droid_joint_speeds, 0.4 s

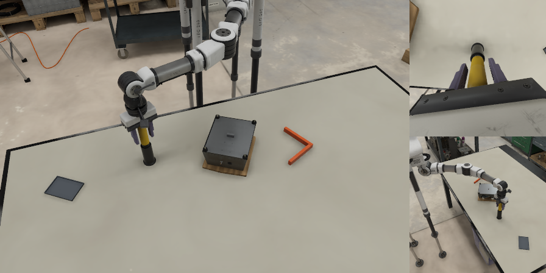R joints 25 89 88 49 93 91 86, 685 -520 134, 0 0 -100, 34 -94 0, 48. Torso joints 639. Base. Camera 1526 -526 954, -67 18 -72, 30 95 -4

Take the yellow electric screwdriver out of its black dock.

[-0.01, 0.00, 0.00, 0.01, 0.00, 0.00, -0.01, 0.82, 0.000, 0.000, 0.000, 0.000]
